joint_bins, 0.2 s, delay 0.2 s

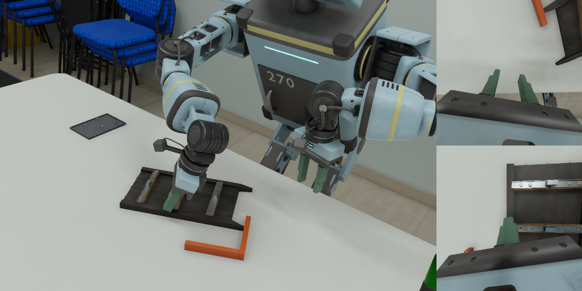R joints 115 -2 -101 61 -111 88 -64, 614 -22 791, 24 -30 -92, -76 -65 1, 0. L joints 125 56 -95 129 91 -88 59, 403 225 878, -1 0 -100, -24 -97 0, 40. Torso joints 355. Base. Camera 1243 572 1461, -70 -51 -50, -63 77 8

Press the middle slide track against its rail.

128 128 128 128 128 128 128 1 128 128 128 128 128 128 128 93 128 128 128 128
